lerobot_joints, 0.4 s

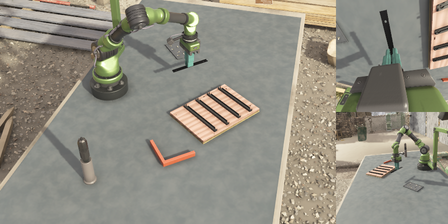R joints 33 42 76 115 -68 73 1, 329 158 97, 0 0 -100, 70 -72 0, 7. Camera 716 -1380 1203, -23 71 -66, 96 29 -2
{"j1.pos": 32.6, "j2.pos": 42.3, "j3.pos": 76.4, "j4.pos": 115.3, "j5.pos": -67.9, "j6.pos": 73.4, "j7.pos": 1.0, "grip.pos": 7}

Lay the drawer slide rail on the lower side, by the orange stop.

{"j1.pos": 57.4, "j2.pos": 35.9, "j3.pos": 84.9, "j4.pos": 122.5, "j5.pos": -61.6, "j6.pos": 72.0, "j7.pos": 9.9, "grip.pos": 0}
